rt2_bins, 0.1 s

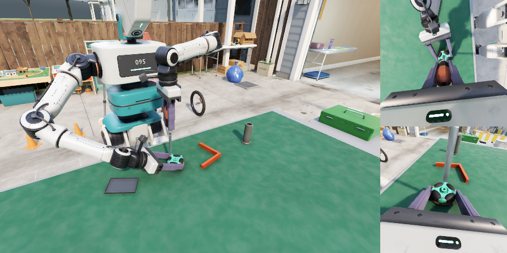R 442 -5 18, -1 89 -46, 100 0 -2, 77. L 440 -26 211, -1 1 -100, -99 17 1, 30. Base. Camera 1038 -371 583, -70 53 -48, 59 81 2

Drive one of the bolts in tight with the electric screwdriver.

0 128 128 128 128 128 128 121 128 126 121 128 128 128 214 128 128 128
